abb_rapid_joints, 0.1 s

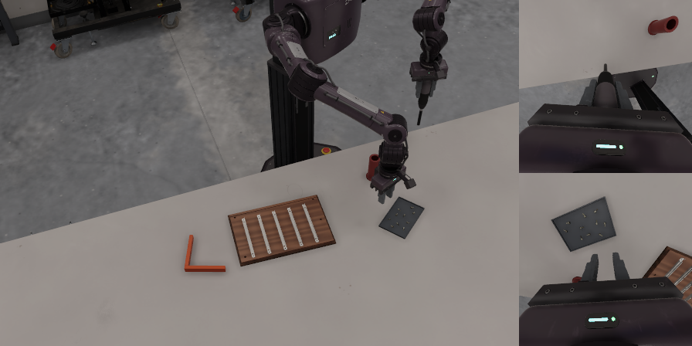R joints 98 31 -124 67 -65 18 -49, 592 -269 879, 0 0 -100, -5 -100 0, 26. L joints 119 22 -114 103 -72 23 129, 465 70 1026, 0 0 -100, -65 -76 0, 32. Torso joints 745. Base. Camera 1239 -1275 2324, -52 41 -75, 67 74 -7
T_ROB_R: MoveAbsJ [98.2,31.0,-123.9,67.0,-64.8,17.6,-49.3], vmax, fine, tool0;
T_ROB_R: g_MoveTo 26.0;
T_ROB_L: MoveAbsJ [119.2,22.0,-113.7,102.6,-72.3,23.3,128.6], vmax, fine, tool0;
T_ROB_L: g_MoveTo 31.8;
Set_torso [745.0];
Set_base [0.0,0.0,0.0];

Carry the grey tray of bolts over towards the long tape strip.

T_ROB_R: MoveAbsJ [98.2,31.1,-123.9,67.1,-64.8,17.5,-49.3], vmax, fine, tool0;
T_ROB_L: MoveAbsJ [119.3,22.0,-113.7,102.6,-72.4,23.4,128.6], vmax, fine, tool0;
T_ROB_L: g_MoveTo 0.0;
Set_base [0.6,0.2,5.2];
